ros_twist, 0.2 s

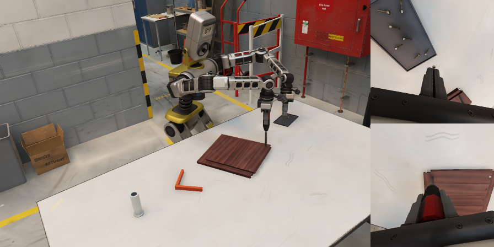R 552 -138 181, 0 0 -100, 28 -96 0, 32. L 544 156 75, 11 -38 -92, 67 -65 35, 2. Base. Camera 1095 -1466 982, -55 68 -49, 81 58 -11

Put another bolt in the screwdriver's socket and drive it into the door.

right_twist: {linear: {x: 0.000, y: 0.000, z: 0.000}, angular: {x: 0.00, y: 0.00, z: 0.00}}
right_gripper: {position: 0.000}
left_twist: {linear: {x: -0.030, y: -0.086, z: 0.041}, angular: {x: -0.42, y: -0.64, z: -1.00}}
left_gripper: {position: 0.000}
cmd_vel: {linear: {x: 0.000, y: 0.000}, angular: {z: 0.00}}
